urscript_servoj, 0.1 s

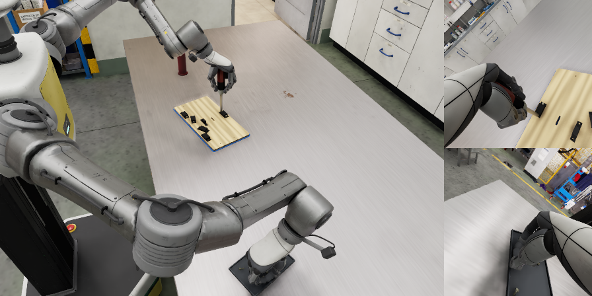R joints 65 69 -80 83 104 -105 -158, 543 -518 5, 1 -3 -100, -100 -7 -1, 0, tips 19 44 122, 20 56 123, 7 48 70, -11 46 62. L joints 92 66 -103 120 52 -49 78, 650 177 123, -3 1 -100, -97 26 3, 19, tips 15 -31 133, 26 -64 135, 6 -67 134, -11 -46 60. Torso joints 611. Base. Camera 327 -848 794, 22 70 -67, 95 -30 0
servoj([1.1428, 1.2112, -1.4049, 1.4433, 1.8148, -1.8255, -2.7501]) # right
rq_move(255) # right
set_thumb([0.019, 0.044, 0.122]) # right
set_index([0.020, 0.056, 0.123]) # right
set_middle([0.007, 0.048, 0.070]) # right
set_ring([-0.011, 0.046, 0.062]) # right
servoj([1.6053, 1.1491, -1.7937, 2.0987, 0.9095, -0.8487, 1.3575]) # left
rq_move(209) # left
set_thumb([0.015, -0.031, 0.133]) # left
set_index([0.026, -0.064, 0.135]) # left
set_middle([0.006, -0.067, 0.134]) # left
set_ring([-0.011, -0.046, 0.060]) # left
set_torso([0.611])
set_base([0.000, 0.000, 0.0000])

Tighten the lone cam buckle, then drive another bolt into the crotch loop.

servoj([1.1418, 1.2094, -1.4055, 1.4398, 1.8145, -1.8250, -2.7518]) # right
set_thumb([0.018, 0.048, 0.120]) # right
set_index([0.020, 0.052, 0.121]) # right
servoj([1.6001, 1.1500, -1.7946, 2.0996, 0.9025, -0.8476, 1.3603]) # left
rq_move(246) # left
set_thumb([0.006, -0.058, 0.123]) # left
set_index([0.025, -0.055, 0.132]) # left
set_middle([0.006, -0.053, 0.127]) # left
set_ring([-0.011, -0.045, 0.061]) # left
